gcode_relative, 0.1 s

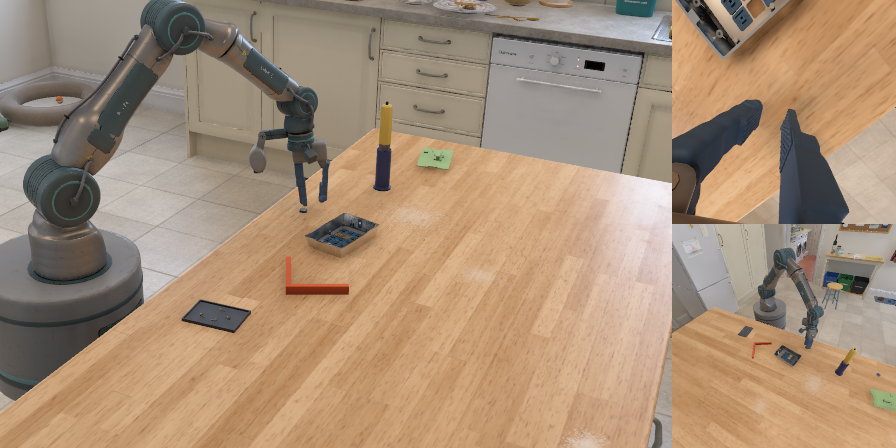R 341 505 42, 14 -2 -99, -88 -47 -11, 28. Base. Camera 1196 -1203 914, -37 82 -44, 90 43 3

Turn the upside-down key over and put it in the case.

G91 G1 X0.3 Y0.4 Z-1.1 A-1.9 B0.0 C8.3 S24.3
